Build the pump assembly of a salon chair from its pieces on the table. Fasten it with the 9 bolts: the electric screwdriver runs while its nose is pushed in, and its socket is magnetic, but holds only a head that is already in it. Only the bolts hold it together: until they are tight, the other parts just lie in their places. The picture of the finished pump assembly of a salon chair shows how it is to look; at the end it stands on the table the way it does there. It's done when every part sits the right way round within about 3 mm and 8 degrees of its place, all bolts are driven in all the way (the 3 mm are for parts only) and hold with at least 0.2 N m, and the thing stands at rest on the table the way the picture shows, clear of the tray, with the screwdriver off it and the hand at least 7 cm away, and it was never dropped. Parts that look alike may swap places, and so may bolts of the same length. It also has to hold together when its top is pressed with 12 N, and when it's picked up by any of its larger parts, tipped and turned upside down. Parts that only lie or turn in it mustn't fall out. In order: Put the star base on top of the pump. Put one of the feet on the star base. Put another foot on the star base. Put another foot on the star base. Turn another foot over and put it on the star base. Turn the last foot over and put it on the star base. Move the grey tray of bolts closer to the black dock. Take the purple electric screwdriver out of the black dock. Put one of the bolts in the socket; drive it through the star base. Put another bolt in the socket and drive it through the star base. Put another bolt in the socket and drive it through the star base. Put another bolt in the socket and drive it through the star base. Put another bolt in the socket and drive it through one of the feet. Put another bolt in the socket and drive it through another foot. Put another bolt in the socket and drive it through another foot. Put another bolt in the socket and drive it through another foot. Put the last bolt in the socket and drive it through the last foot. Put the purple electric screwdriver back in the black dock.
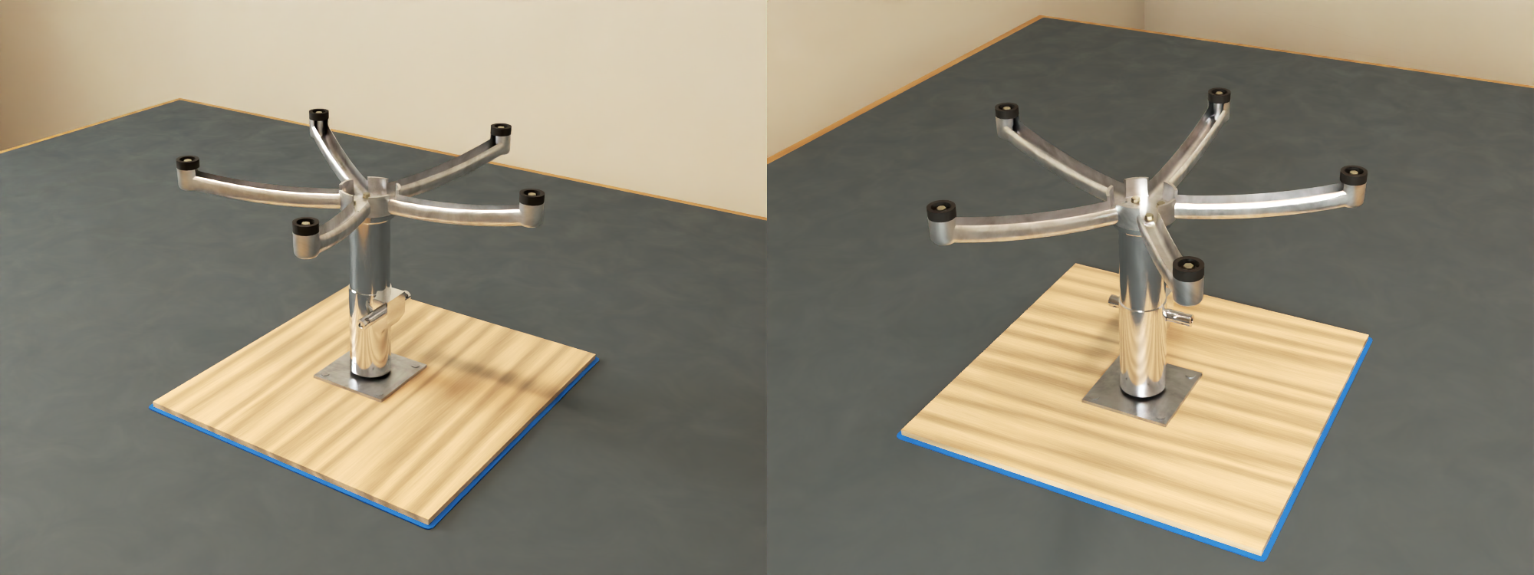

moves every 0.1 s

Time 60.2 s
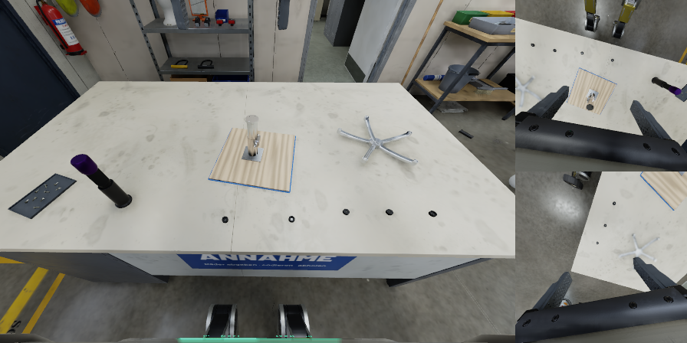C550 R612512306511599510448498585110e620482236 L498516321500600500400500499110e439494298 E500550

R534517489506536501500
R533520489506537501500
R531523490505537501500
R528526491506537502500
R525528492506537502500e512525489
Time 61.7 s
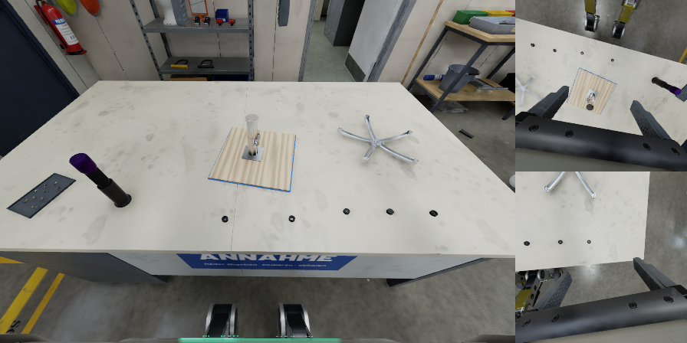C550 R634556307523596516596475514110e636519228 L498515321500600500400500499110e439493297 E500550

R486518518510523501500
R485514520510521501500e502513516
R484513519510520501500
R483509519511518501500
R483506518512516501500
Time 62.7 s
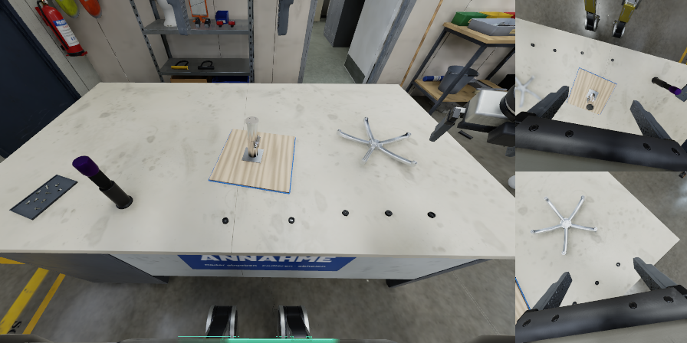C550 R616566326534587536585489448110e636531246 L498517321500600500400500499110e438494298 E500550

R487498511508508502500 Le502502499
R489496510508507501500e499493508
R491500507506506501500 Le502503499
R493497506506504501500e499493504
R494500504504503501500 Le502503499
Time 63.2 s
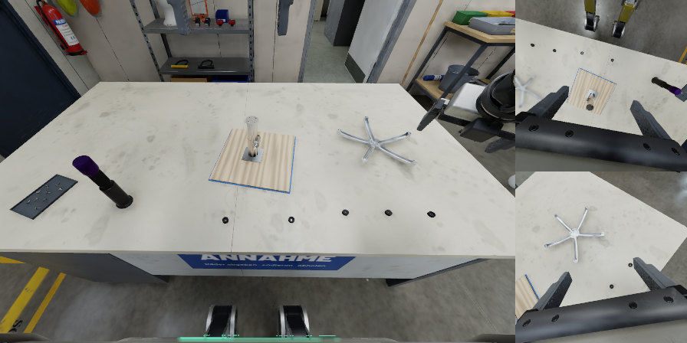C550 R611565330537583543578498438110e635532250 L498517321500600500400500499110e438495298 E500550

R496498503503502501500e500495502
R498500501 Le502503499
R500498501501500500500e500495500
R500501500 Le501502499
Re500496499
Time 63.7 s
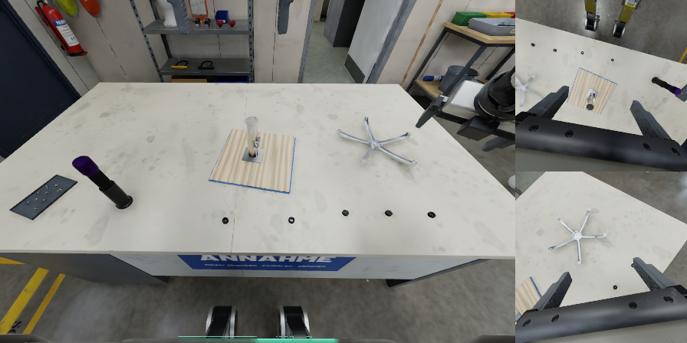C550 R610564331537582544577500437110e635530251 L498516321500600500400500499110e438494298 E500550

Le502503499
Le501499497
hold
hold
hold
hold
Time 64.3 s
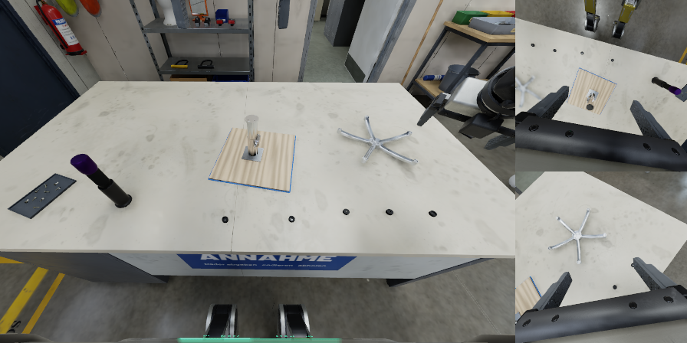C550 R610563331536582544577500437110e635530251 L498515321500600500400500499110e439493297 E500550

hold
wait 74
R500503504 L499503503501497499500
R500510513 L498511509502490496500e488497496
R499518523 L496521516502481493500e479495492
R500525533 L493528522502473490500
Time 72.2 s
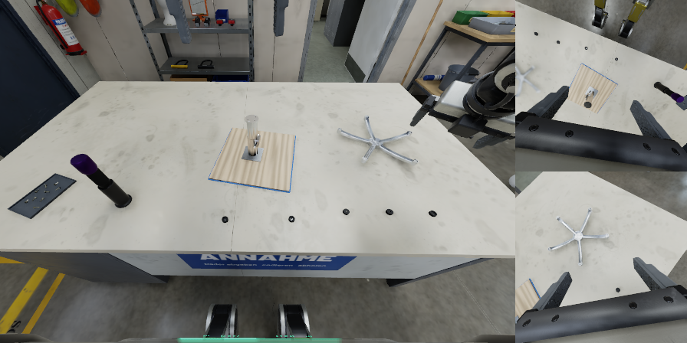C550 R610567336536582544577500437110e634531255 L497520325505600503401505484110e434492295 E500550

R500530538500500500460 L492533527502469487470e471515499
R500532540500500500460 L492535529501467486500
R500531540500500500460 L492535528499467485500
R500531539501500500470 L492535527498468484500
R500531539501500500500 L492535528497468484500
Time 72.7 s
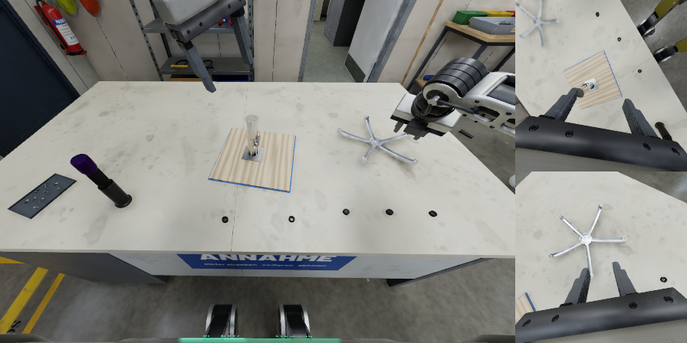C550 R610585358536582544577500436040e626539271 L493539340527595513434528431080e419503295 E500550

R500532539 L492534528495469483500
R500531537 L492534528493470482500
R500530531 L492534528492470482500
R500528523 L492534528491470482500e487523497
R500526512 L492534527490472481500
